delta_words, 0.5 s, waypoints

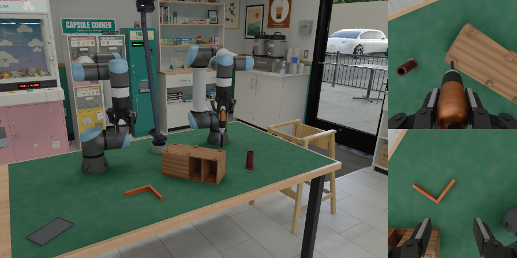R -309 428 1266, 0 100 0, -94 0 33, 55. L 146 421 1480, -1 100 0, -98 -1 -19, 34. Camera 758, 0 32 95, 100 0 0

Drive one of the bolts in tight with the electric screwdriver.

L down 4 away 1 tipaway 0 close 33
